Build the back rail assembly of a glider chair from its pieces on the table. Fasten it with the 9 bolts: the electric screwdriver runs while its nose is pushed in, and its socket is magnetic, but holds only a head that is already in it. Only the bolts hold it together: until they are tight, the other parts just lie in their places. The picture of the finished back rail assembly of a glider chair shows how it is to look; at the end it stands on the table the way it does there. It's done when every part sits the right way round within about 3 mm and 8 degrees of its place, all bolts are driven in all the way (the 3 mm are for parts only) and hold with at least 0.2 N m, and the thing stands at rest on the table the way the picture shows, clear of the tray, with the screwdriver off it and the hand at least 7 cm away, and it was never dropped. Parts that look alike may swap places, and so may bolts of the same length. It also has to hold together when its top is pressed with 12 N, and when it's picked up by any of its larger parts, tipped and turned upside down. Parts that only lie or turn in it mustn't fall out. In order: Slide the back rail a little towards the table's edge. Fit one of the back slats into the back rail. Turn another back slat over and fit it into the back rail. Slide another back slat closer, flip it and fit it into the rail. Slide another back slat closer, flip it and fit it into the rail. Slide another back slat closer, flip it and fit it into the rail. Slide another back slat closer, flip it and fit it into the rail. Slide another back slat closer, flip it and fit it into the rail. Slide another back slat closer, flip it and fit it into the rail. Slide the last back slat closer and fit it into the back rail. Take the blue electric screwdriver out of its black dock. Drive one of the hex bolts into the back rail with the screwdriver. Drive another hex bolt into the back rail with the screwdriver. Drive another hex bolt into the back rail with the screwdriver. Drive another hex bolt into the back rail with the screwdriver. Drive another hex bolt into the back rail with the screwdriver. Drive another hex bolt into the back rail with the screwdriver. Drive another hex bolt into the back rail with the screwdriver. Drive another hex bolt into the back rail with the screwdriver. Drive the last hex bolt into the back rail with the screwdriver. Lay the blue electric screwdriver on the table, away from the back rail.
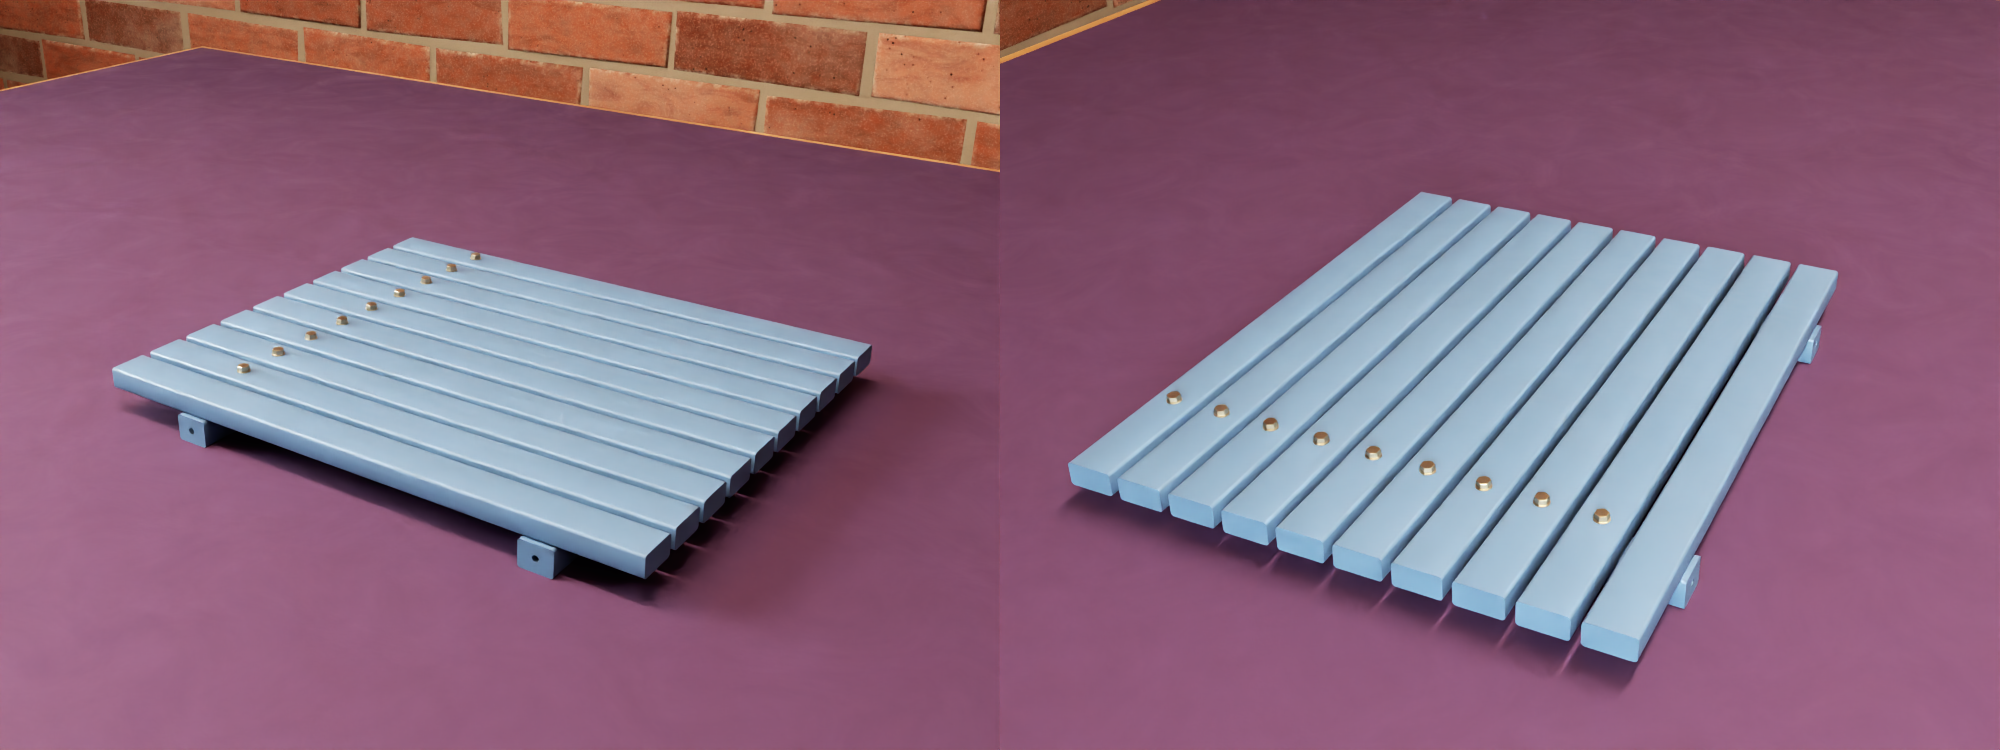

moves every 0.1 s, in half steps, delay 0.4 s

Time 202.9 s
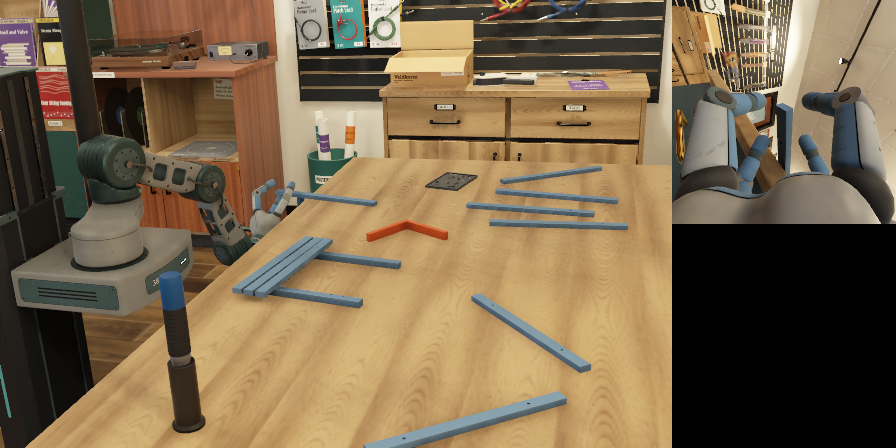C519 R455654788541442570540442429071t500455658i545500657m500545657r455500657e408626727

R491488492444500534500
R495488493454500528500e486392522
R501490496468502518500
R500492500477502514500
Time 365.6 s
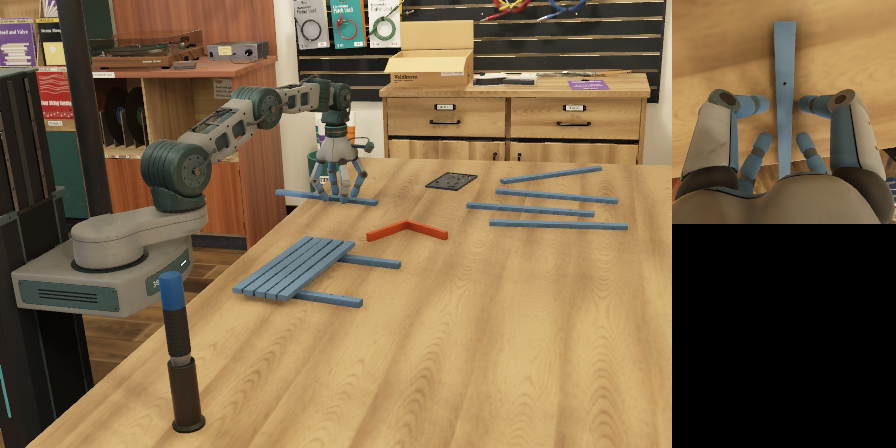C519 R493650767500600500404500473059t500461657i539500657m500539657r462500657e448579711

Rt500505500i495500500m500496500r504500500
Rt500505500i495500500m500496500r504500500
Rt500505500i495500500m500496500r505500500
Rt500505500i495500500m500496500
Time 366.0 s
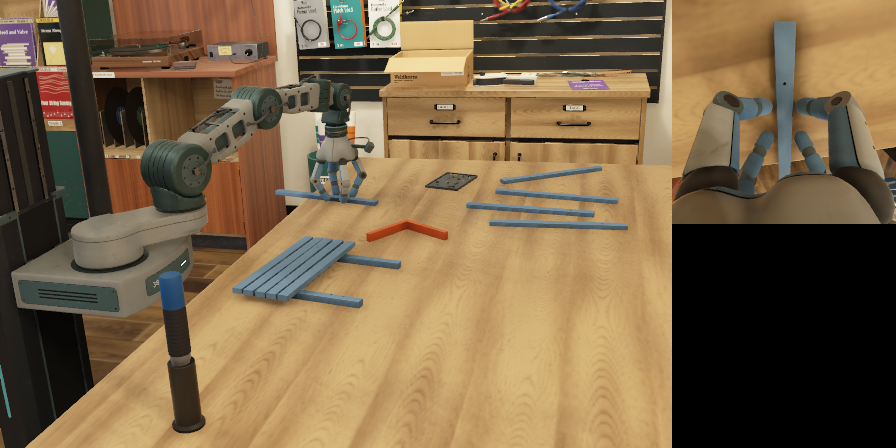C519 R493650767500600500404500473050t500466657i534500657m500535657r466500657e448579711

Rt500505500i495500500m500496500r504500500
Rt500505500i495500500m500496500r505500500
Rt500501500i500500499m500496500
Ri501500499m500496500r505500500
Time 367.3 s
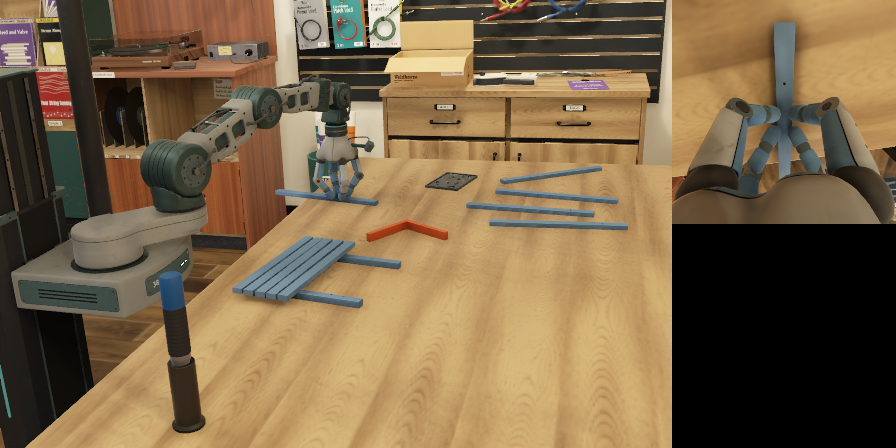C519 R493649767500600500404500473022t500480656i521500656m500522655r480500656e448579711

Rt500506497i489500495m500492496r509500496
Rt500507497i488500495m500490496r510500496
Ri487500494m500489495r511500495
Rt500508496i486500493m500488494r512500494
Rt500509496i485500493m500487494r513500494
hold
R500498500
R499490498
R499478498r513500493
R499468498
R500458500
R500454496500506500500
R499462482500520500500
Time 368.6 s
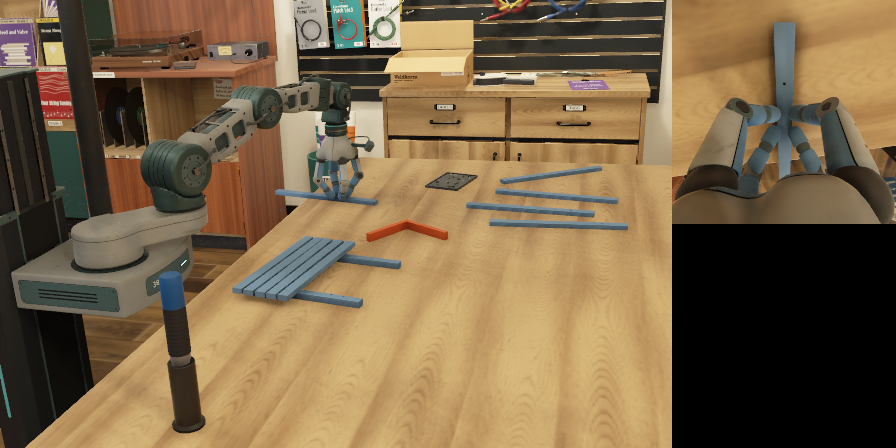C519 R493649767500600500404500473022t500480656i521500656m500521656r480500656e448578711

R501474467500534500500
R502486452500548500500
R502494443500558500500
R502498436501566502500
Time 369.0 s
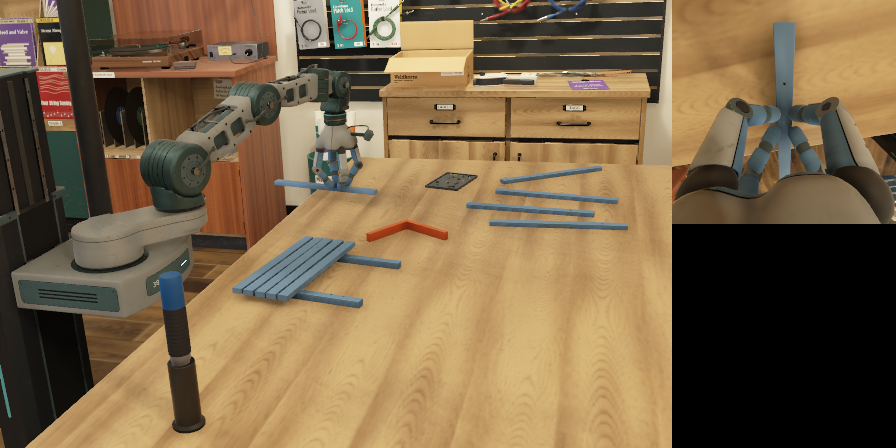C519 R493641767500600500403500474022t500480656i521500656m500521656r480500656e447576711

R501498434499570503500
R500498433499570503500
R500498433500570500500
R501498430500570500500
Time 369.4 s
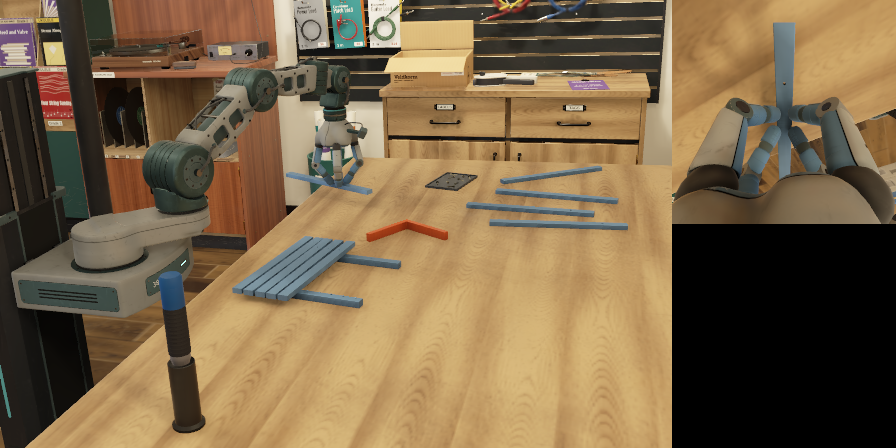C519 R493638758500600500400500507022t500480656i521500656m500521656r480500656e447566703

R502498432498570501500
R500498433499570503500
R502498432500572500500
R502498432500570500500
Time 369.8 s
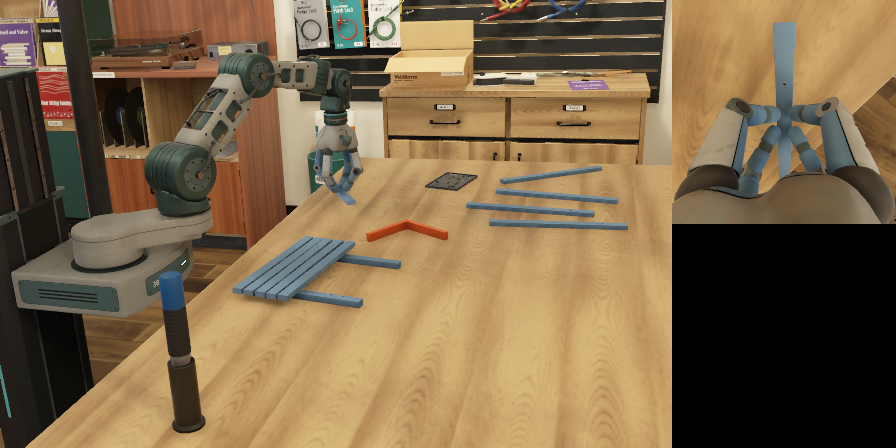C519 R494638744500600500417500555022t500480656i521500656m500521656r481500656e446556692

R501498434500570500500
R501500434501570502500
R503500433499570503500
R503500433498570501500
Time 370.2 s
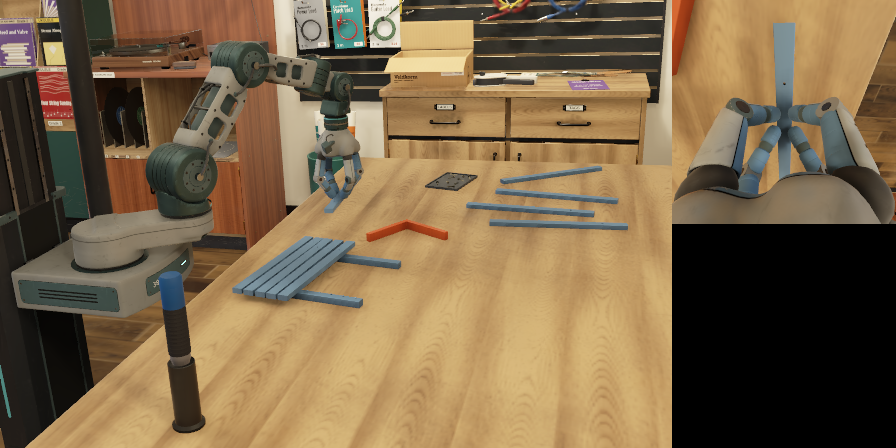C519 R494638730500600500455500590022t500480656i521500656m500521656r481500656e444549682

R501498434500570500500
R502498432500570500500
R503498431500570500500
R503500433500570500500
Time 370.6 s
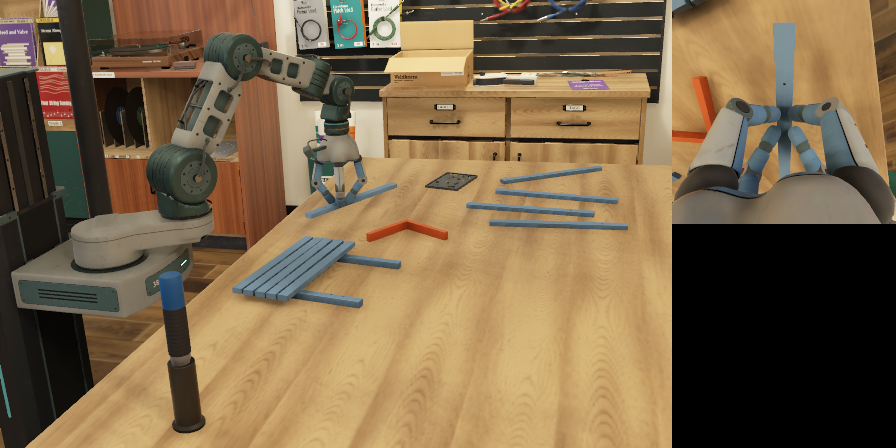C519 R494638716500600500506500600022t500480656i521500656m500521656r481500656e443545673

R501498434500570500500
R503498433500572500500
R502500432499572503500
R500500433499570503500
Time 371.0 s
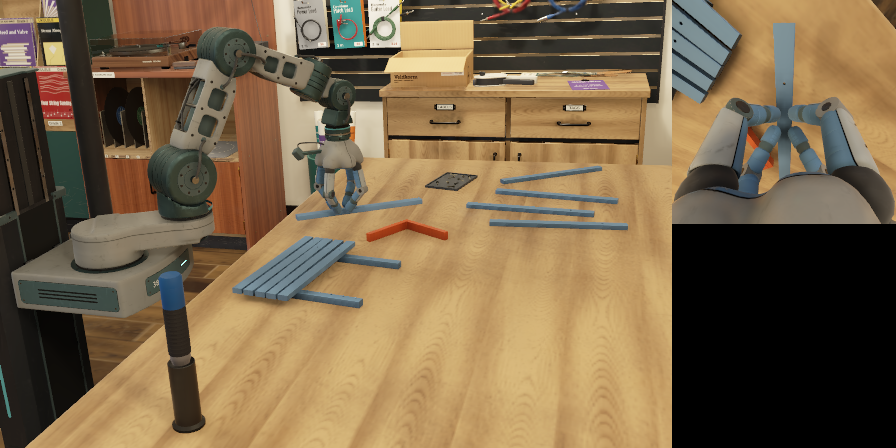C519 R495638701500600500554500584022t500480656i521500656m500521656r481500656e440541666

R501500434500568500500
R501498434499568498500
R501498434500570500500
R500500433500570500500
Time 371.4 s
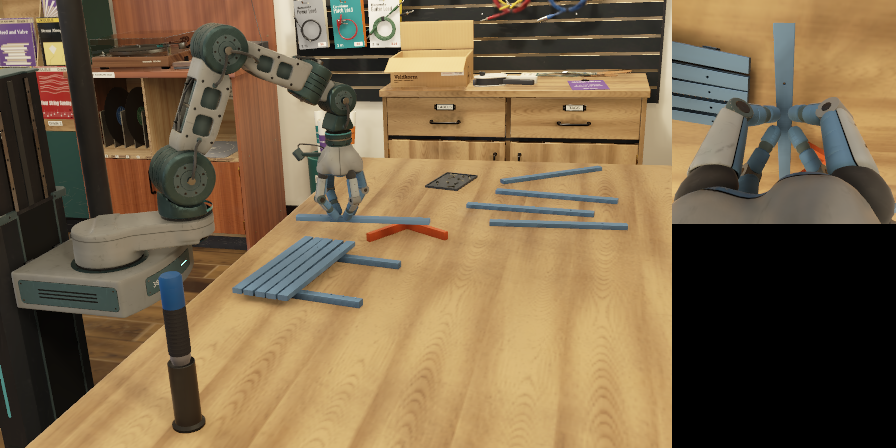C519 R495638687500600500589500545022t500480656i521500656m500521656r481500656e438539659

R500500433498570501500
R501500434498570501500
R504500435500570500500
R503500433499570498500
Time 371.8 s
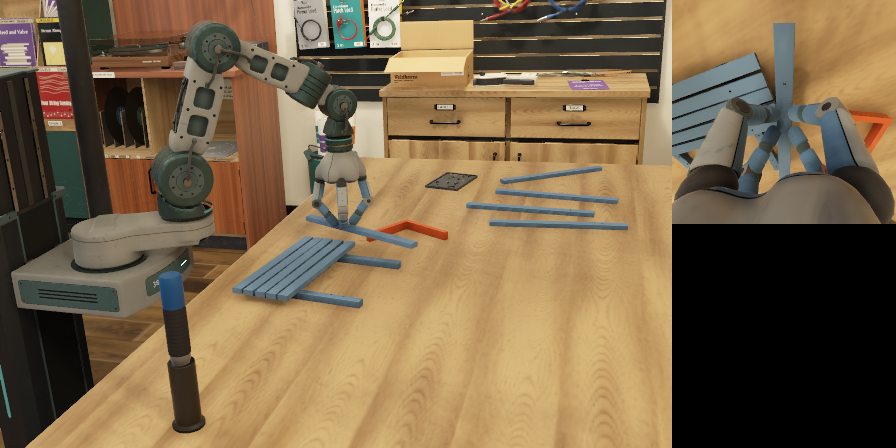C519 R495637674500600500600500496022t500480656i521500656m500521656r481500656e435537654

R501500434499568498500
R501498442500560500500
R501498451500552500500
R500500461498542501500
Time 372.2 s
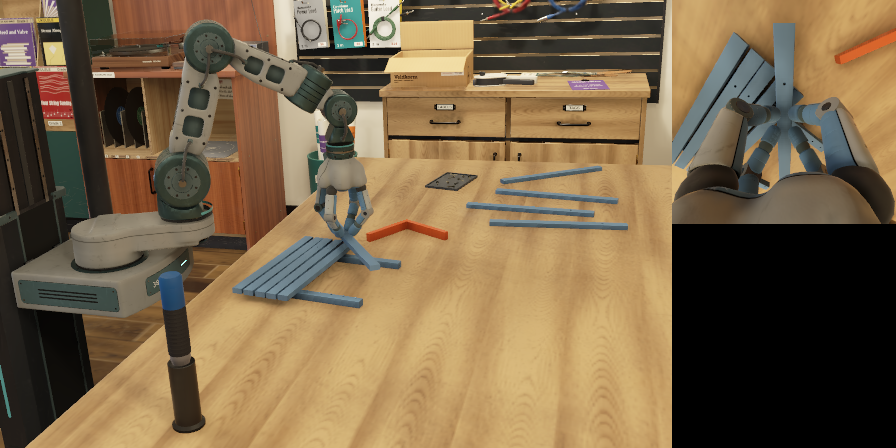C519 R496638660500600500584500446022t500480656i521500656m500521656r481500656e434536649

R499502470498532501500
R500506477499522498500
R501510486499516498500
R499512491
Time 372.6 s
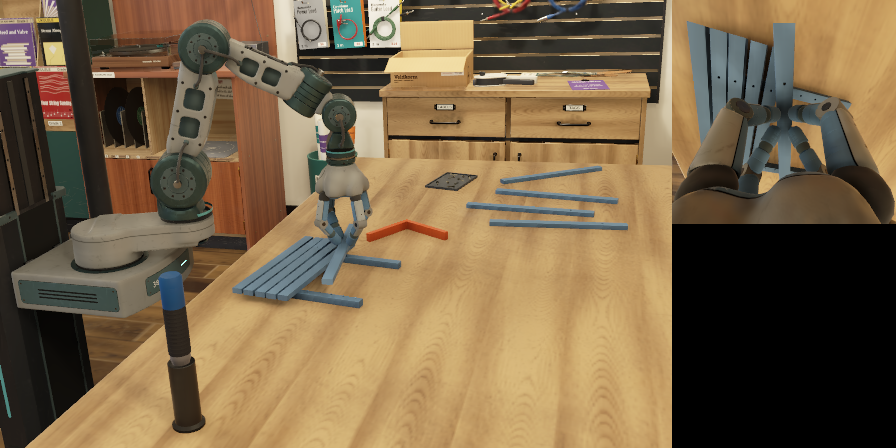C519 R496638647500600500552500415022t500480656i521500656m500521656r481500656e433536645

R501514497500504500500
R499510498
R498506501
hold
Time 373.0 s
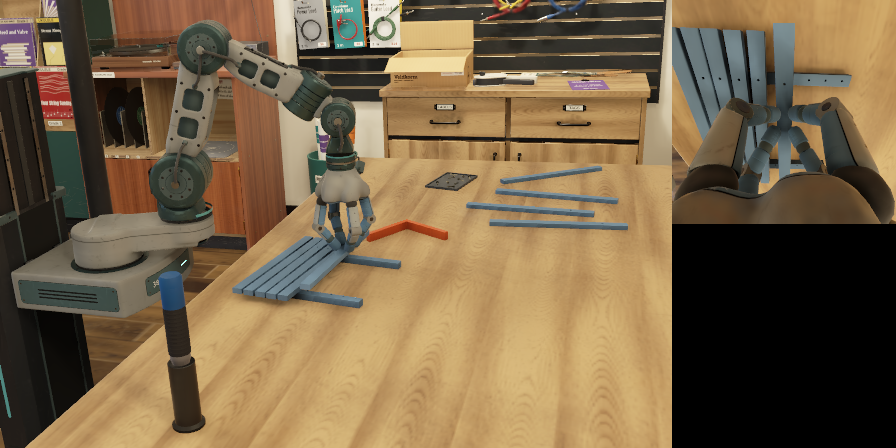C519 R496639642500600500535499406022t500480656i521500656m500521656r481500656e434536644

R500500500
hold
hold
hold
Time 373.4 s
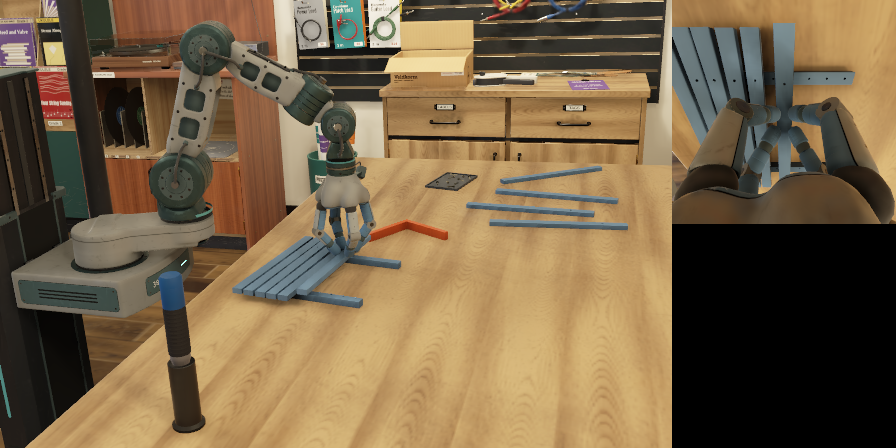C519 R496641642500600500534500406022t500480656i521500656m500521656r481500656e435537644

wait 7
R500500500501500502500
R497500499502500503500
R494500501503500505500
R492502502506500506500
R493502504506502506500
R494502501506502506500
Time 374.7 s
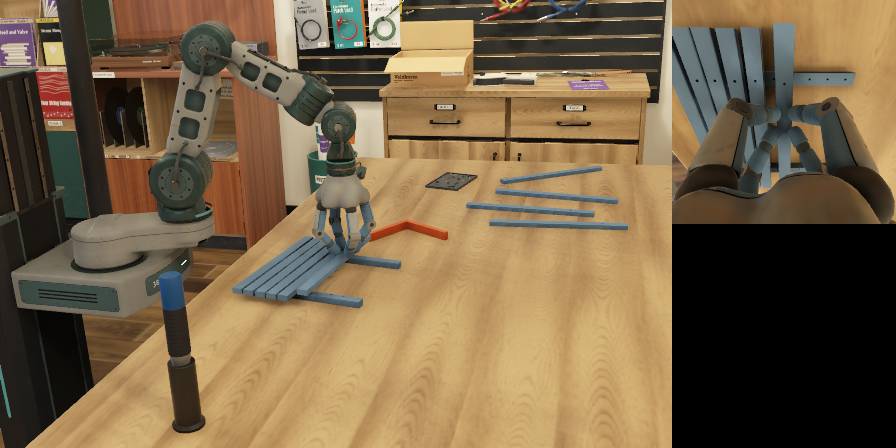C519 R496641642500600500534500406022t500480656i521500656m500521656r481500656e435537644

R492502502506500506500
R494502501505500504500
R496502500503500505500
R496502500502500503500
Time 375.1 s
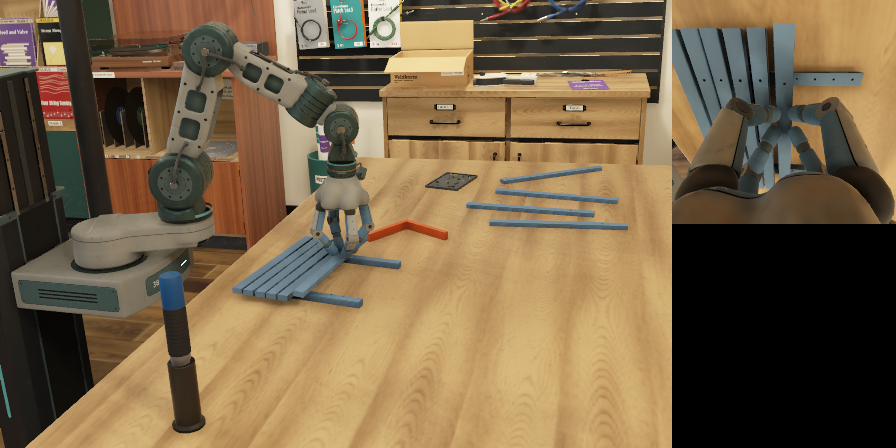C519 R494642642496600504533505406022t500480656i521500656m500521656r481500656e437537643

R498504501
R498506501
hold
R500502500
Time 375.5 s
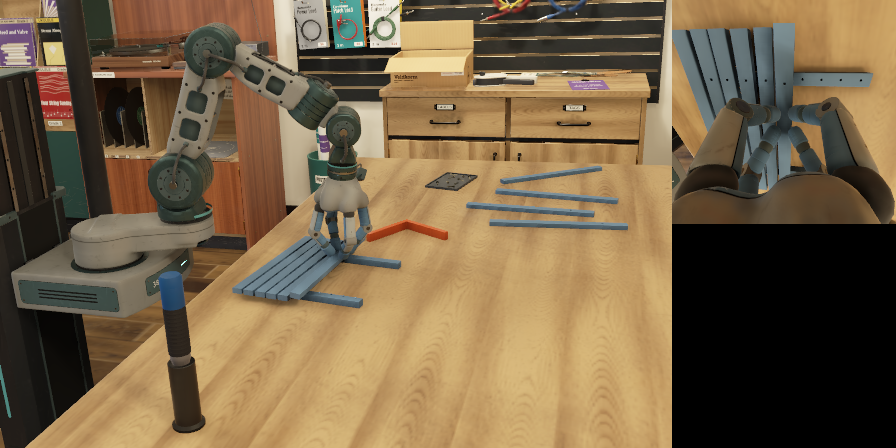C519 R493642643492599507533509406022t500480656i521500656m500521656r481500656e438538642

hold
hold
hold
hold
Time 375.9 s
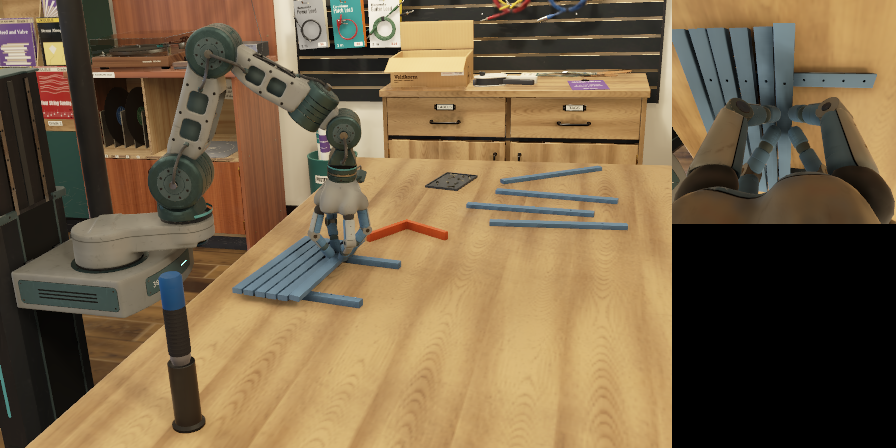C519 R493643643492599507533509406022t500480656i521500656m500521656r481500656e438538641

R500500500t500507497i487500494m500489495r511500495
R500502500t500505497i490500495m500492496r508500496
Rt500504498i491500496m500494497r507500497
R500504500i493500497m500495498r506500498
Rt500503499r505500498
Ri494500497m500496498r504500498
Ri494500498
Ri495500498m500497499
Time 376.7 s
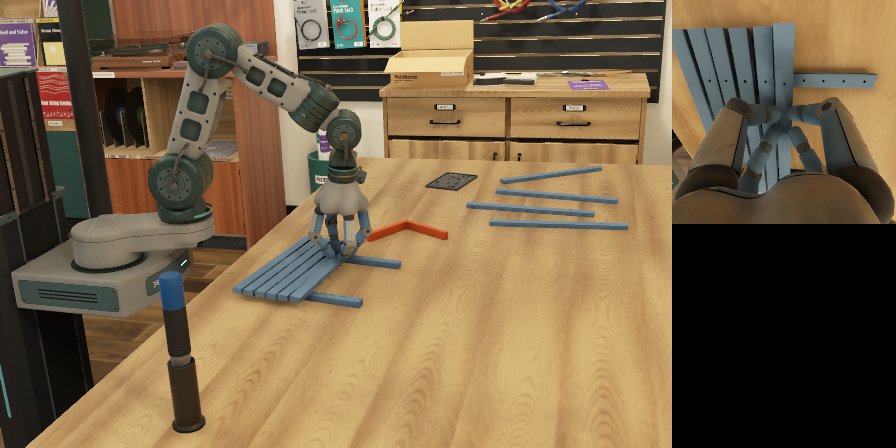C519 R493644643492599507533509406022t500480656i521500656m500522656r481500656e439538641

Rt500502499r503500498
hold
hold
hold
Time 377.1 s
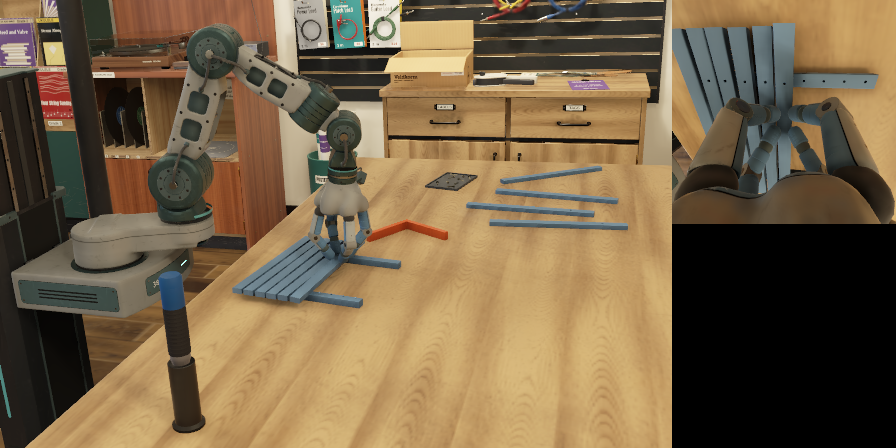C519 R493644643492599507533509406022t500480656i521500656m500522656r480500656e439538641

Rr503500499
Ri496500498m500498499r502500499
Rt500501500i498500499m500500499r501500500
Rt500500501i499500499m500501500r499500500
Rt500499501m500502501r499500501
R500500500i500500501r499500501
Rt500498500i502500501m500502501r498500501
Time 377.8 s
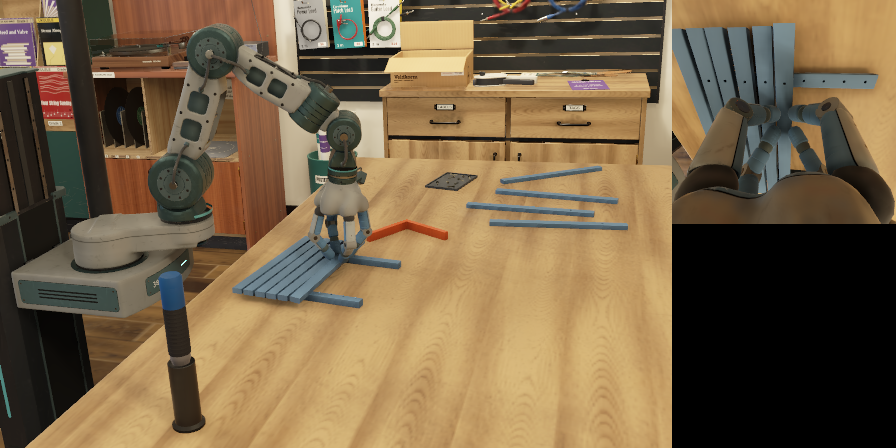C519 R493644643492599507533509406022t500480656i521500656m500522656r480500655e439538641

Rt500495500i505500501m500504501r495500501
Rt500492501i508500501m500506501r492500501
Rt500493501
hold
Rt500498500i503500500m500502500r497500500
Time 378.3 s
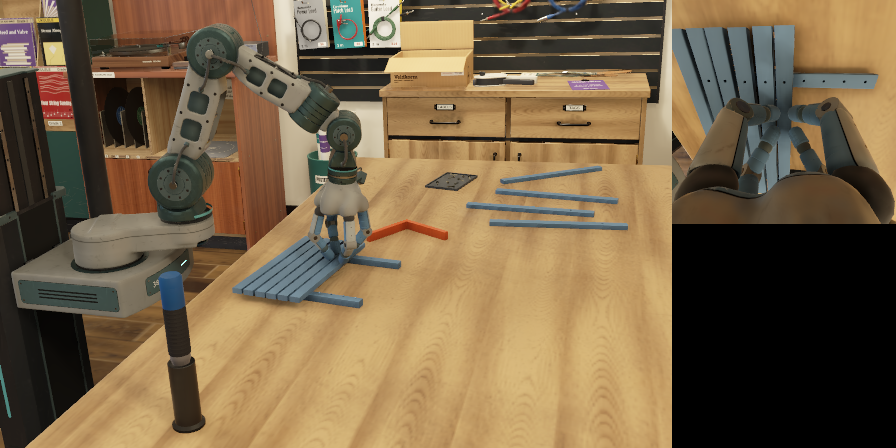C519 R493644643492599507533509406025t500479657i521500656m500523656r479500656e439538641

Rt500497500i503500500m500503500r497500500
R500498500t500498500i502500500m500502500
R500496500t500497500i503500500m500503500r497500500
R500494500
